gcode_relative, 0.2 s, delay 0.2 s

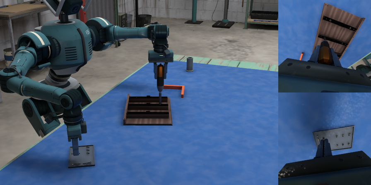R 543 -435 45, 0 1 -100, -77 64 1, 2. L 524 123 177, -1 0 -100, -75 -66 1, 32. Base. Camera 1478 -1224 747, -58 73 -37, 78 62 -1

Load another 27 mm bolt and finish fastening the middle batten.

T1 G91 G1 X0.0 Y0.0 Z0.0 A0.0 B0.0 C0.0 S0.0
T2 G91 G1 X-0.2 Y0.4 Z-0.4 A0.0 B0.0 C0.0 S0.1
